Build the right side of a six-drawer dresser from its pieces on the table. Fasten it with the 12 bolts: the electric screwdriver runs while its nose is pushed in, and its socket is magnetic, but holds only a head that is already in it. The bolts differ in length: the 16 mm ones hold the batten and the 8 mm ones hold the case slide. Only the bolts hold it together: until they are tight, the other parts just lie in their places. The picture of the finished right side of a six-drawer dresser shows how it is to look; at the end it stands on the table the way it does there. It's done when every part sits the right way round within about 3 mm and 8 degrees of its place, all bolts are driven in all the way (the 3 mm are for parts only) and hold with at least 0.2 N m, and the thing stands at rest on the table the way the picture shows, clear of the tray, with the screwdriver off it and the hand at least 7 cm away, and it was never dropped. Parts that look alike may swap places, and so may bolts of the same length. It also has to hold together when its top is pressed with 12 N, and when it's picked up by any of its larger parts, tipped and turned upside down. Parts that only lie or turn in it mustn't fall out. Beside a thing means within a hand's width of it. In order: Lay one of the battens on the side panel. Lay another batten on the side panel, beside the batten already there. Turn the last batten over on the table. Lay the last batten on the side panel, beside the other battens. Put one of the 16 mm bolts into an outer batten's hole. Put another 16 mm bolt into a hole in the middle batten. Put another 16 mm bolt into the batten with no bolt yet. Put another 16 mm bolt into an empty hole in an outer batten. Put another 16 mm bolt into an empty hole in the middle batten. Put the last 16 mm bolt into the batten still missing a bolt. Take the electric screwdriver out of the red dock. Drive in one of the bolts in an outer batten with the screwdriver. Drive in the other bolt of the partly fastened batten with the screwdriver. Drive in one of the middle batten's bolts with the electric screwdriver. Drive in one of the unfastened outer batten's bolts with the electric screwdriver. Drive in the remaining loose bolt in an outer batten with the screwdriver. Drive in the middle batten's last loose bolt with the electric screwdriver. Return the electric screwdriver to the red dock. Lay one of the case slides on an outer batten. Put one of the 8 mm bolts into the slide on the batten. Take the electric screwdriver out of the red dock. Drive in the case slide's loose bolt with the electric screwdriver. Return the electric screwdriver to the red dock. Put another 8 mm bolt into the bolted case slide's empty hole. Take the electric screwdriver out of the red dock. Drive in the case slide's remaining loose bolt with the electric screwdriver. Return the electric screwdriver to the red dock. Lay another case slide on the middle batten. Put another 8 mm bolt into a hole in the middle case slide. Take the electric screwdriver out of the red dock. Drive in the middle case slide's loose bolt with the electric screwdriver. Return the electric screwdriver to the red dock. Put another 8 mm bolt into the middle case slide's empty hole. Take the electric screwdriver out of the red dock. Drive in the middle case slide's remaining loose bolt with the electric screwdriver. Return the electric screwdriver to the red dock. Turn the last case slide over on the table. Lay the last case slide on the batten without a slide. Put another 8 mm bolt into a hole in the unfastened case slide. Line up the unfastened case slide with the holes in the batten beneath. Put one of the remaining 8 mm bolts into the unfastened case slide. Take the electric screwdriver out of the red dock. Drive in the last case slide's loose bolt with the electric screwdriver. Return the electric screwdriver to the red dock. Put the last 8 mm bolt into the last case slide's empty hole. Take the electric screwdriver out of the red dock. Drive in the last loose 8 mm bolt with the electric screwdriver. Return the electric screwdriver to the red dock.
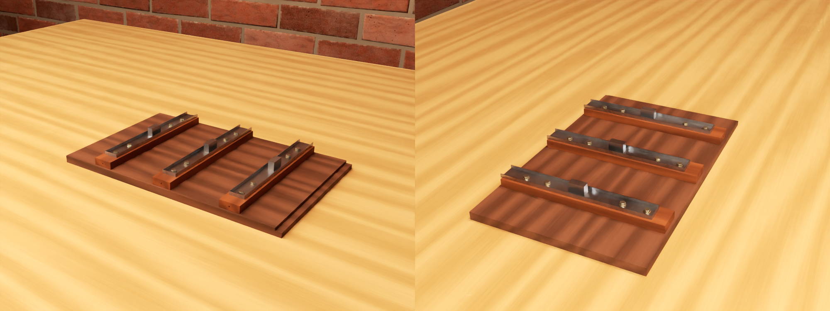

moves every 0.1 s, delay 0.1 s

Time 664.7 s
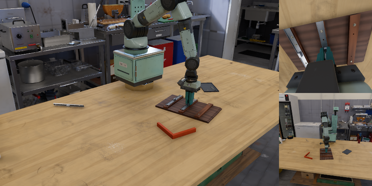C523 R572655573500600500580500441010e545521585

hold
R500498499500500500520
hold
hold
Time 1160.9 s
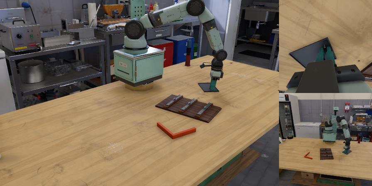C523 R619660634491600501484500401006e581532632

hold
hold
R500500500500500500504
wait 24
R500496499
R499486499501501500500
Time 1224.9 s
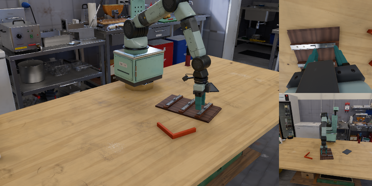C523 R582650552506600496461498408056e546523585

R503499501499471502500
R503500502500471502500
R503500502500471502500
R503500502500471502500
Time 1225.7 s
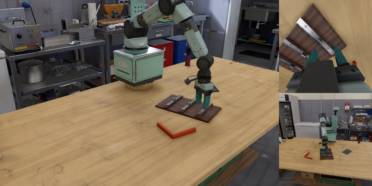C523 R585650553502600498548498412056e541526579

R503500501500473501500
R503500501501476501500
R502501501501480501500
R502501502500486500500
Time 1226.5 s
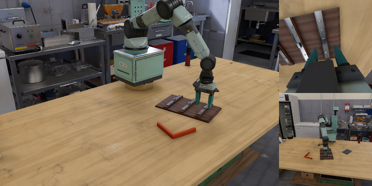C523 R587650554500600500582500442056e539529577

hold
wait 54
R500498500
R500489500
R500478502
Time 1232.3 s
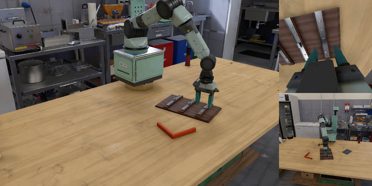C523 R587648554500600500581500442056e538527577

R502467510500502500500
R505459519500503500506
R506460528500505500500
R505466535501507500500
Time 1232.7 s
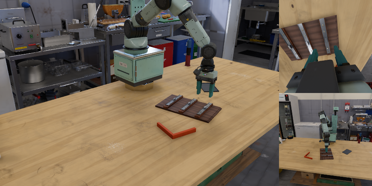C523 R588633562500600499579499438056e536515584

R504469542501508500500
R504472545500509500500
R504475547500510500500
R504478549501511500500
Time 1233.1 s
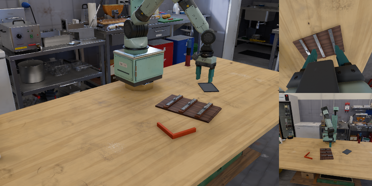C523 R590620581501600499569499428062e536501598

R503483549501511501500
R504484553500512501500
R503486552500513500500
R502487551501513500500
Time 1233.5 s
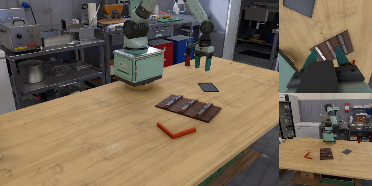C523 R591613603501600499555499417062e538493612

R504488550501513500500
R505488551500513500500
R505488553500514500500
R504489553501515500500
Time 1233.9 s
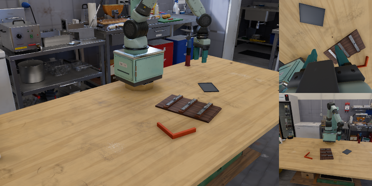C523 R593607625501600499537499407062e538488626

R504490553501516500500
R505491551500516500500
R507493549500515500500
R508495550501515500500
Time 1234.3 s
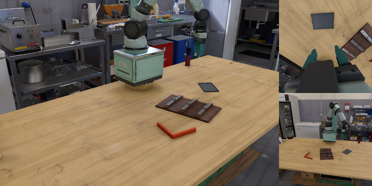C523 R595604648501600499514499401062e539486638

R510497551501515500500
R511498550500514500500
R513499554500514500500
R512500553501513500500
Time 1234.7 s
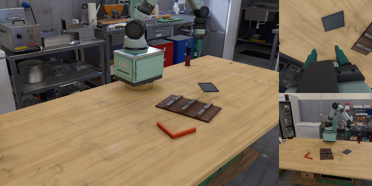C523 R600603671500600499492499400062e545488648

R510499552501513500500
R508498551500512500500
R508498552500512500500
R507498554501512500500
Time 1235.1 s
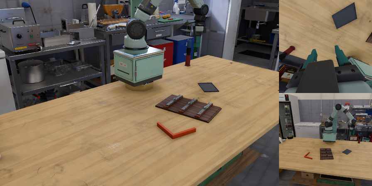C523 R604602694500600499473499404062e550492660

R508499554501511500500
R509500554500510500500
R506500552500510499500
R503499551500510499500
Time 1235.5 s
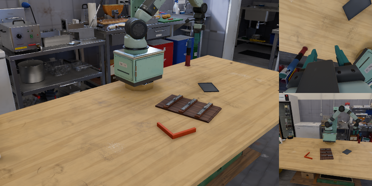C523 R607602717500600499458500409062e554498673

R501499551501509500500
R500499550501509500500
R498499551500509500500
R496499552500508500500
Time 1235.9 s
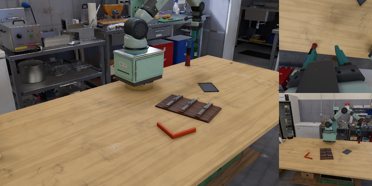C523 R607601739500600500446500416062e556506687

R496500551500508499500
R496501550500508499500
R495502544500506500500
R496504537501505500500
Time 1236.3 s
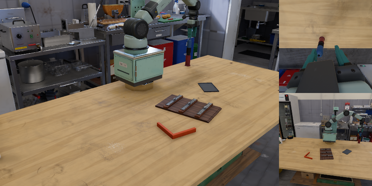C523 R605601760500600499437500423062e556517700

R498506526501504500500
R499507514
R500505506
R500502502
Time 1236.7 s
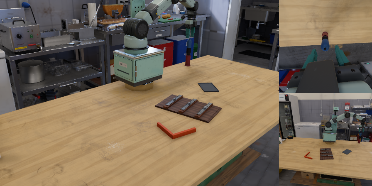C523 R604604768500600500434500425062e556522705

hold
hold
hold
R500500500
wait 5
R500504500
R500514500500501500500
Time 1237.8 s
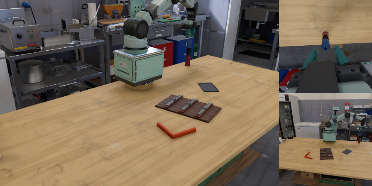C523 R604604768500600500434500425062e556523706

R500524499
R500531500
R501532500500500500488
R501527501
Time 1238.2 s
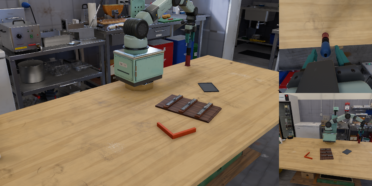C523 R604616768500600500433500425058e558528708

R500521501
R500517501
R500512500
hold
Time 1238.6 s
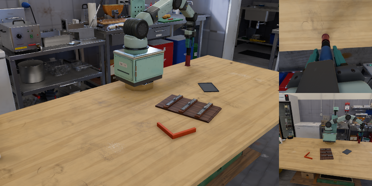C523 R604624768500600500433500425050e559532709

hold
R500500500500500500460
R500500500500500500460
R500500500500500500460
R500500500500500500460
